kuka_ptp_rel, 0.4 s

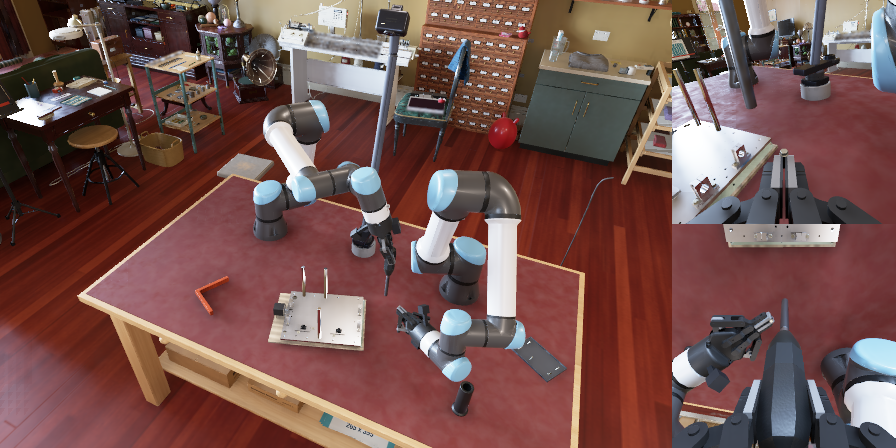R joints 49 18 75 103 73 -60, 344 211 334, -11 32 -94, -94 -34 0, 32. L joints -23 22 116 60 62 -2, 368 283 119, -62 -76 -19, -75 64 -13, 2. Camera 1371 488 1252, -72 -33 -61, -42 91 2

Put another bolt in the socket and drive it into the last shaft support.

R: GRIP(22.3)
L: PTP_REL {A1 5.10, A2 1.83, A3 -0.55, A4 -2.19, A5 -4.02, A6 5.54}
L: GRIP(0.0)
